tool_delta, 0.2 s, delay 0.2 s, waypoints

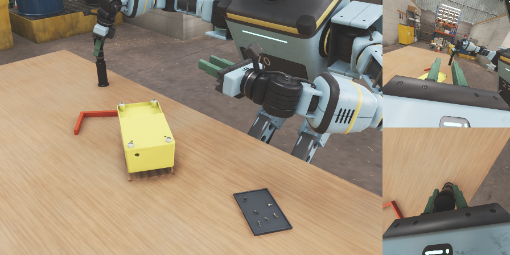R -382 508 1479, -34 94 4, 11 0 99, 33. L 43 319 848, -70 -9 71, 71 -1 70, 28. Base. Camera 656, 0 51 86, 100 0 0

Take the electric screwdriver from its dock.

R499501499500500500467 L499500500500500500500 B500500500
